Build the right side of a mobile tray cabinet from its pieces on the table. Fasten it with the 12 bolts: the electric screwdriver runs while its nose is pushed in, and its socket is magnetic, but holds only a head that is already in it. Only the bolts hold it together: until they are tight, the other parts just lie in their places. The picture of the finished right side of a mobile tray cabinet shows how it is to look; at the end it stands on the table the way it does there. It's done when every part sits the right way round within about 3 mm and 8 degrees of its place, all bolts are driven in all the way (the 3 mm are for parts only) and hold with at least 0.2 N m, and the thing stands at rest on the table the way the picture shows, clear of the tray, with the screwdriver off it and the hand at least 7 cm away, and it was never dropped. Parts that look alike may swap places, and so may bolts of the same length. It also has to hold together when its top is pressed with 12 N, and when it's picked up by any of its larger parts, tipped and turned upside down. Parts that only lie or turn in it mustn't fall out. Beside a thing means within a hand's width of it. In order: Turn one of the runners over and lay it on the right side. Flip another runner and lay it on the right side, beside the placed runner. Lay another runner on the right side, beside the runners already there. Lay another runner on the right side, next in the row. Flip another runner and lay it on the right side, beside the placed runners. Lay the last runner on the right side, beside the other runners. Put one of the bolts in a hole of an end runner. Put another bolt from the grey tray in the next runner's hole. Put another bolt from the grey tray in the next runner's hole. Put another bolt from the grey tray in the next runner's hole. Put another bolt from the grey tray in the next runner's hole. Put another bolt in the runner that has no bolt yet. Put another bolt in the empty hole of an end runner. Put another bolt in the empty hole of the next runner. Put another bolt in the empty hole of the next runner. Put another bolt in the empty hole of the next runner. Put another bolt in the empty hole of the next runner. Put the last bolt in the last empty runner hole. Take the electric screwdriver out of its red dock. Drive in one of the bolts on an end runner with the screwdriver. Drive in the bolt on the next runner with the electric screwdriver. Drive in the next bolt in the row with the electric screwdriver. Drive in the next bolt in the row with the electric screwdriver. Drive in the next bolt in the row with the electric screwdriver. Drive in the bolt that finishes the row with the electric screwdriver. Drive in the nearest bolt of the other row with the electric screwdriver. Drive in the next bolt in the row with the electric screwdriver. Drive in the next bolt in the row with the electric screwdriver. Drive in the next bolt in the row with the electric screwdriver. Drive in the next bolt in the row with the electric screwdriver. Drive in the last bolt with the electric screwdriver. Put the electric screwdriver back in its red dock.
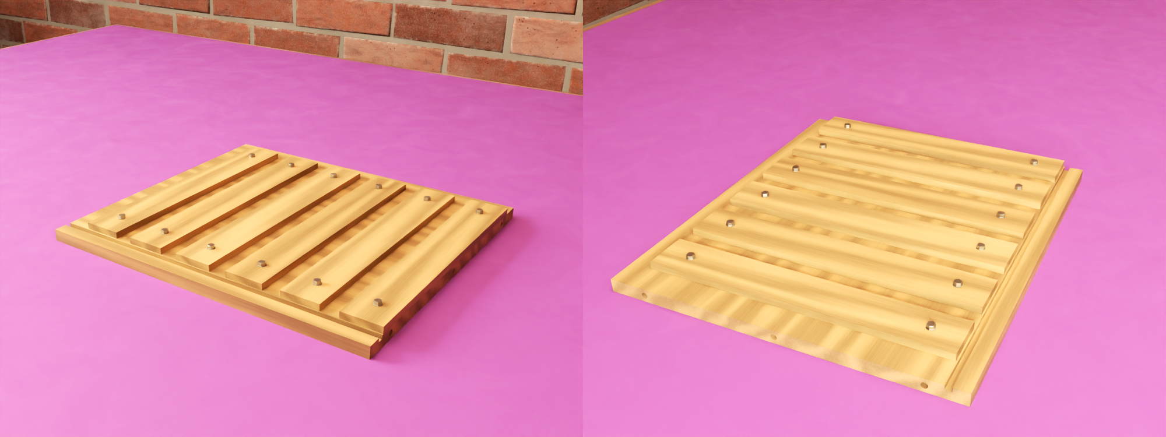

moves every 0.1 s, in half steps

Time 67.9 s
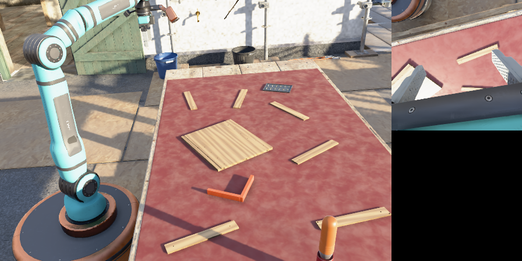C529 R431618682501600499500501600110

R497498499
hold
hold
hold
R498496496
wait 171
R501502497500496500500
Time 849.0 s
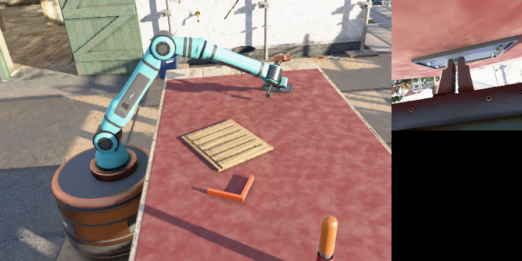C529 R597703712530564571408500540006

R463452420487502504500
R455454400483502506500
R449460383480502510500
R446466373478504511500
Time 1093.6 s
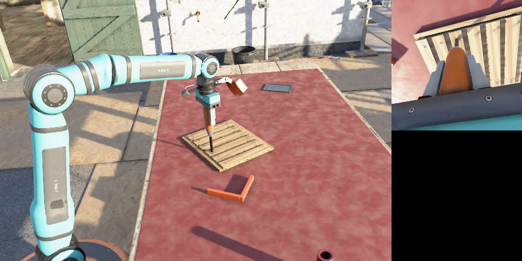C529 R498669564501600498451502587034

hold
hold
hold
hold
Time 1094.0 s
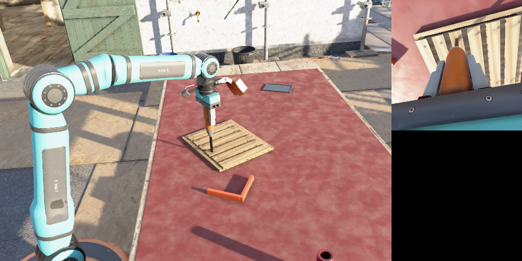C529 R498669564501600498451502587034

hold
hold
hold
hold
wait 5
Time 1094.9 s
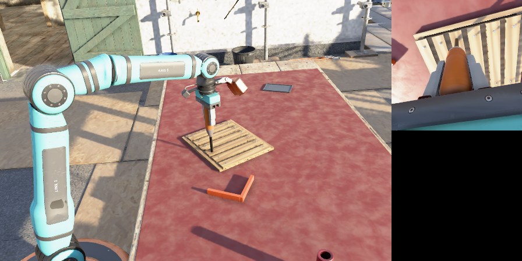C529 R498669564501600498451502587034

hold
hold
hold
hold
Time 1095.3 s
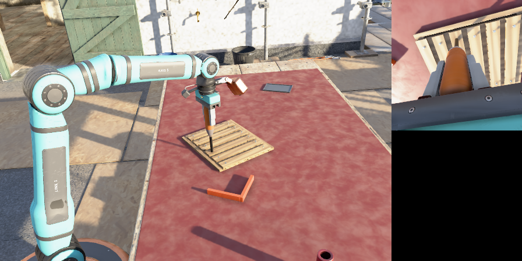C529 R498669564501600498451502587034

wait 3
R497506499
R496506504496500497500
R491506513488500493500
R485504528476500487500
R479502539467500483500
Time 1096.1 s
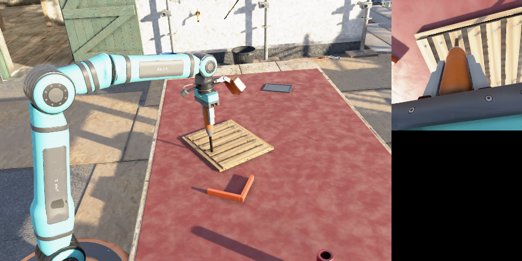C529 R497669566504600492451509587034

R476502547463500478500
R474502551463500478500
R475498544470500479500
R477488536480500486500
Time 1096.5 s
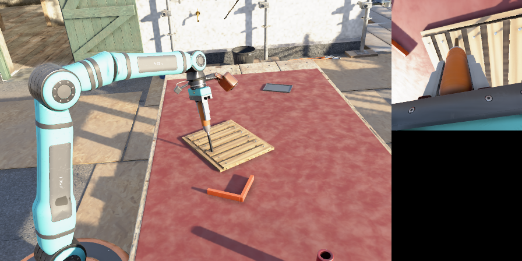C529 R494670573515594471454533583034

R484474526495500494500
R491462513507500501500
R498462505521500510500
R502464499530500516500
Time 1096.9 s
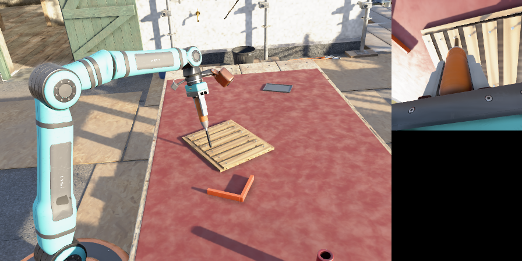C529 R492666576516595472454533583034

R506474495538500519500
R508484494541500520500
R508492494536500518500
R506496495527500514500
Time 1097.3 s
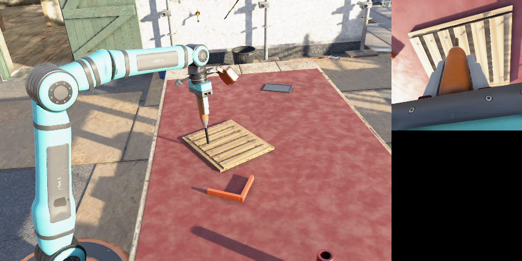C529 R493664576507599489452513587034

R504498498518500509500
hold
hold
hold
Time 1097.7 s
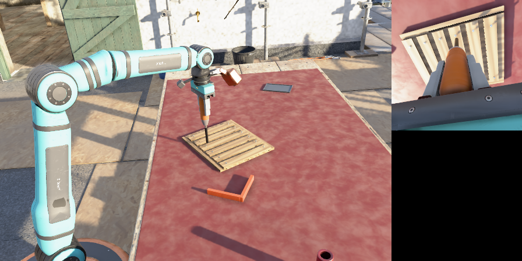C529 R494664576501600499452502588034

hold
hold
hold
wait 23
R495496494
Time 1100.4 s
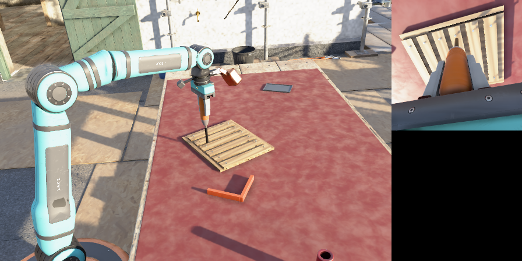C529 R494664576501600499452502588034

R490500489
R487504487
R488508488
R492506493
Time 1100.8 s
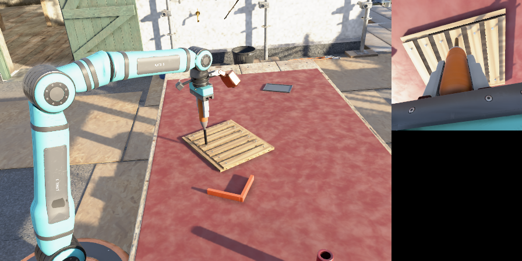C529 R492666574501600499452502588034

R494504496
hold
R496500497
R499500498
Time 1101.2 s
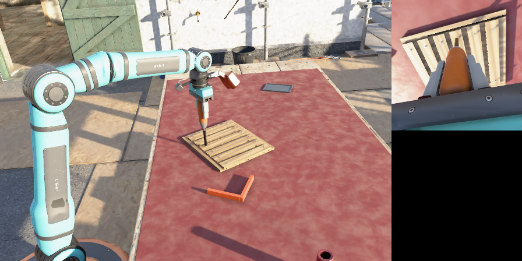C529 R492667574501600499452502588034

R499500498
hold
hold
hold
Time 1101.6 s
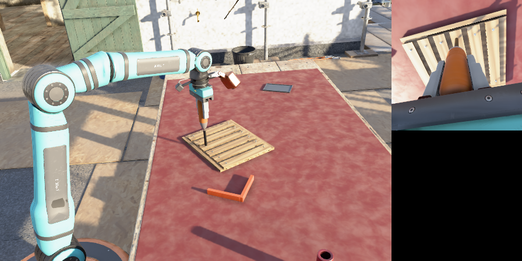C529 R492667574501600499452502588034

hold
hold
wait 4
R499500498
R499504498
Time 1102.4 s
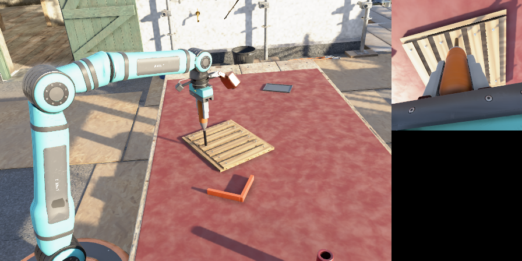C529 R492667574501600499452502588034

R499506498
hold
R497506499
hold
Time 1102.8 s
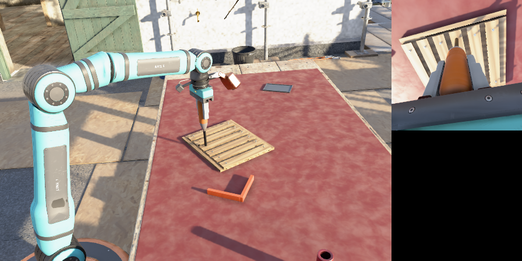C529 R492668574501600499452501588034

R499506498
hold
R499506498
R498506496
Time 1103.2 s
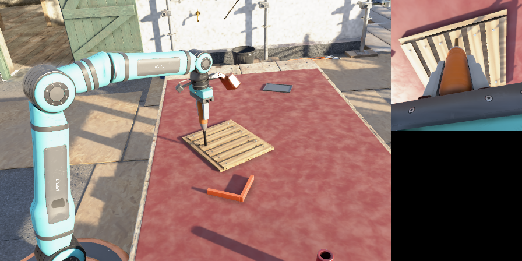C529 R492668574501600499452501588034

R498506496
R498506496
R499506498
R499506498
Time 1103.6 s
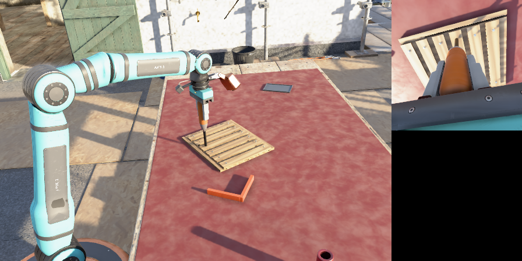C529 R492668574501600499452501587034

hold
hold
hold
hold
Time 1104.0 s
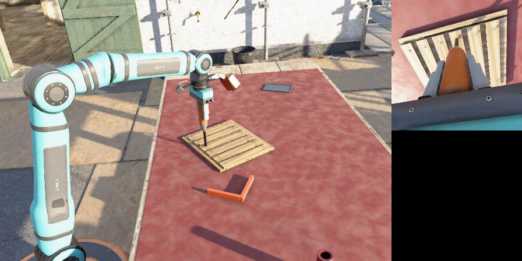C529 R492669574501600499452501587034

hold
hold
hold
hold
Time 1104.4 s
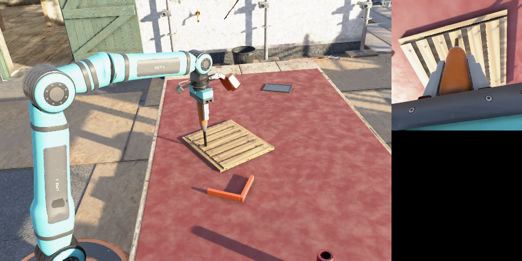C529 R492669574501600499452501587034

hold
R499506498
hold
R499508498
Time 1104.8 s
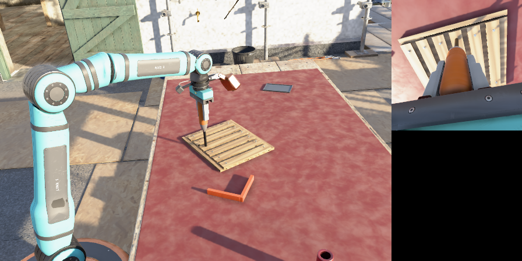C529 R492669574501600499452501587034

hold
hold
hold
R499508498
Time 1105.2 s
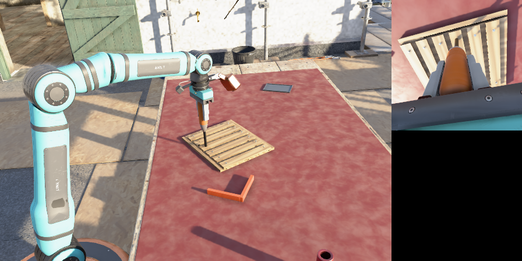C529 R492669574501600499452501587034

hold
hold
hold
hold
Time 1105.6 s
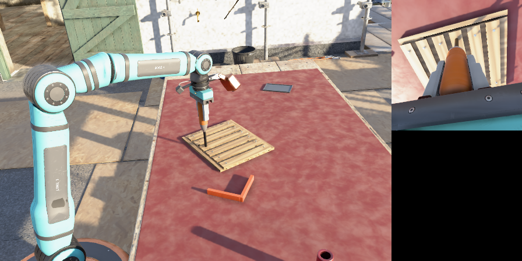C529 R492669574501600499452501587034

hold
R498508496
hold
hold
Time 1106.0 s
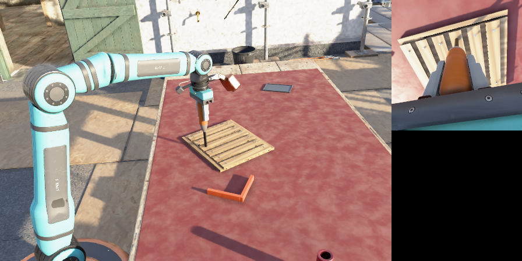C529 R492669574501600499452501587034

hold
R499508498
hold
hold
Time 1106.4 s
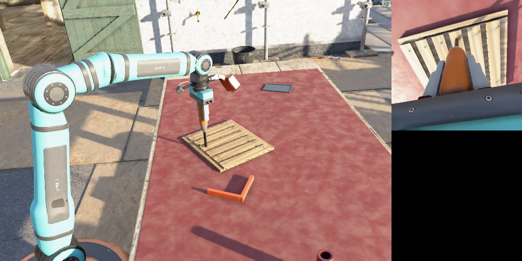C529 R492669574501600499451501587034

hold
hold
hold
hold
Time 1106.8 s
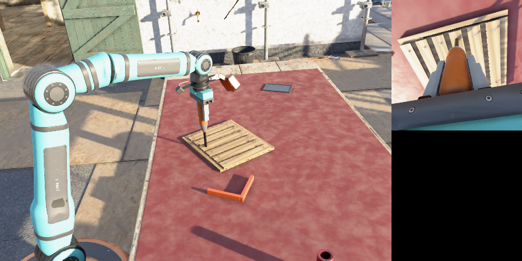C529 R492669574501600499452501587034

hold
hold
hold
hold
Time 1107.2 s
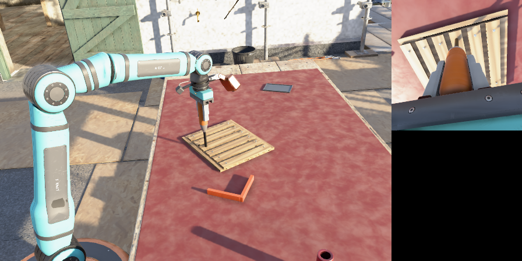C529 R492669574501600499452501587034

hold
hold
hold
hold
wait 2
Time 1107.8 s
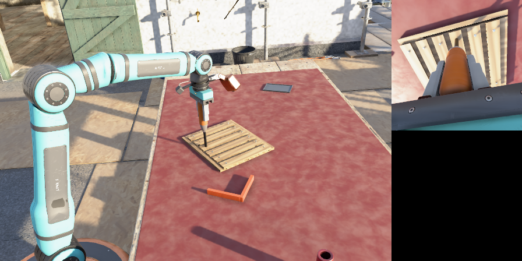C529 R492669574501600499452501587034

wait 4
R497508499
R494506505494500496500
R491506513485500492500
R484504526473500486500
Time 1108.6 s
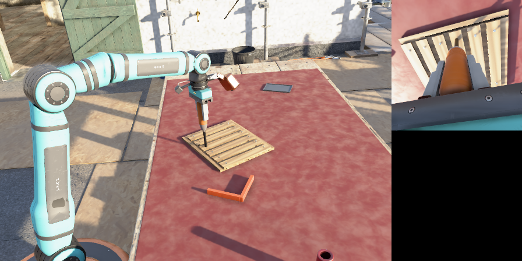C529 R491669575504600495452506587034

R479502535466500481500
R478502542461500479500
R477502545460500477500
R478498542466500481500
